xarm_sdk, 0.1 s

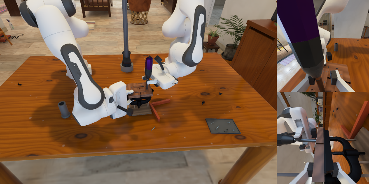R 487 17 133, -51 86 0, 0 0 -100, 34. L 454 98 208, 36 -93 -7, -93 -36 -9, 30. Camera 1118 3 669, -78 6 -63, 7 100 1
right.set_servo_cartesian([486.8, 16.9, 132.7, -90.3, -0.1, 30.9])
right.set_gripper_position(357)
left.set_servo_cartesian([454.2, 98.4, 207.5, -127.6, -83.8, -121.3])
left.set_gripper_position(316)

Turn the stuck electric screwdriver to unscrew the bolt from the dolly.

right.set_servo_cartesian([486.3, 16.7, 132.9, -90.3, 0.0, 31.0])
right.set_gripper_position(0)
left.set_servo_cartesian([457.0, 100.5, 207.5, -127.5, -83.8, -134.8])
